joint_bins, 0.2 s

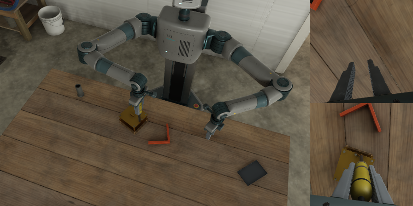R joints 98 28 -91 107 -82 91 -1, 561 -93 220, 0 -1 -100, 98 -18 0, 31. L joints 94 58 -97 114 90 -86 122, 545 328 149, 0 0 -100, -91 41 0, 30. Torso joints 664. Base. Camera 1308 218 1468, -54 -16 -82, -32 95 2

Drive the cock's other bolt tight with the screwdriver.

128 128 128 128 128 128 128 0 128 128 128 128 128 128 128 60 128 128 128 128
